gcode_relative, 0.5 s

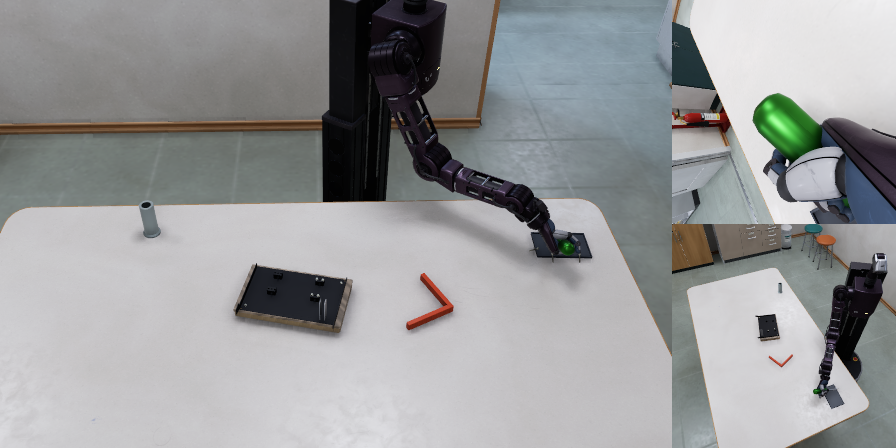R 665 -175 84, 92 40 -4, 21 -56 -80, 0, tips 30 54 86, 17 31 58, 5 29 58, -8 26 54, -18 25 52. Base. Camera 819 -1646 1328, -39 64 -66, 85 53 1

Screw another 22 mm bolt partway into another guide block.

G91 G1 X0.9 Y-2.6 Z4.2
